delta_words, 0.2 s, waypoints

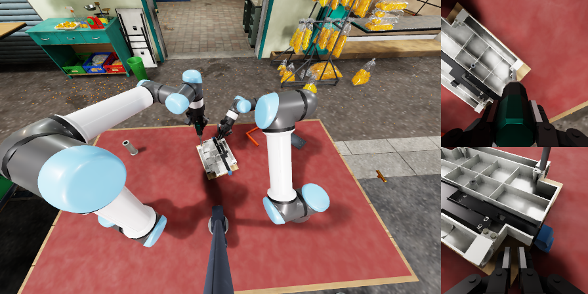R 1 822 645, -47 64 -61, -79 0 61, 7. L -123 616 559, -3 100 -4, -90 -1 44, 33. Camera 852, 0 83 56, 100 0 0

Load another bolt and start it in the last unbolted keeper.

R down 4 tipaway 1 open 1 L down 1 tipaway 0 close 33
